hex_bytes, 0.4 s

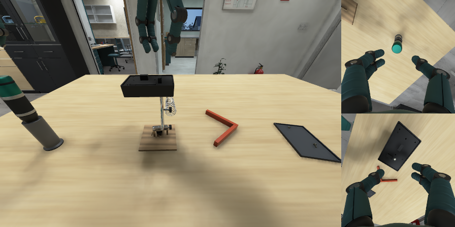R -22 21 288, 1 100 0, -63 1 78, 60, tips 0 -39 145, 12 37 147, -12 37 146. L -371 7 239, 3 100 -1, -86 2 -51, 59, tips 0 39 146, 12 -38 146, -12 -37 146. Base. Head 0 35. Camera 287, 0 57 82, 100 0 0

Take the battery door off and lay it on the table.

8ED83387F800800800B9B8008AB80180075980780076180C800800800800800800861800800800800800800800800800800800800800800
